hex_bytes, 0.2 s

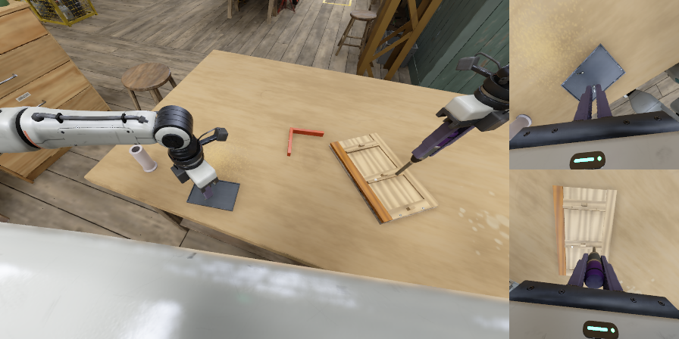R 467 390 315, -1 100 1, 98 0 19, 29. L -143 493 244, 0 100 0, 68 0 -73, 10. Base. Camera 534, 0 84 55, 100 0 0

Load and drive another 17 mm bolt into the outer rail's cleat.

7F68007C08107FA7F9FFF800800800800800800EB5800800800
